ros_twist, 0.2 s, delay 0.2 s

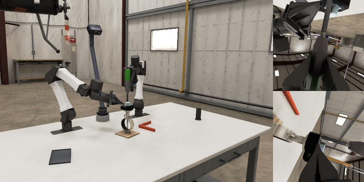R 309 -37 193, 54 81 -25, -22 42 88, 0. L 316 0 302, 53 -79 -29, 83 55 1, 30. Camera 1438 -815 511, -77 61 -17, 62 79 2

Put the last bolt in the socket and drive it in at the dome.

right_twist: {linear: {x: 0.000, y: 0.002, z: 0.000}, angular: {x: 0.02, y: -0.01, z: 0.02}}
right_gripper: {position: 0.000}
left_twist: {linear: {x: 0.000, y: 0.003, z: -0.001}, angular: {x: 0.00, y: 0.00, z: 0.00}}
left_gripper: {position: 0.020}
